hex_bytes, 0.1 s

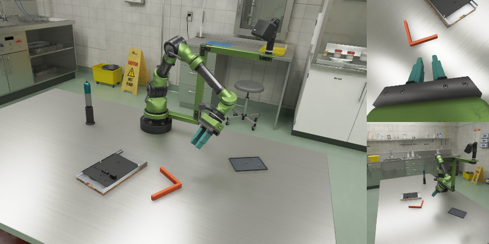R 93 576 975, -55 77 -33, -52 -1 85, 24. Camera 703, 3 44 90, 100 -7 0

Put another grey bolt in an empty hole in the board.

74776C77B8CF7896E4BE4
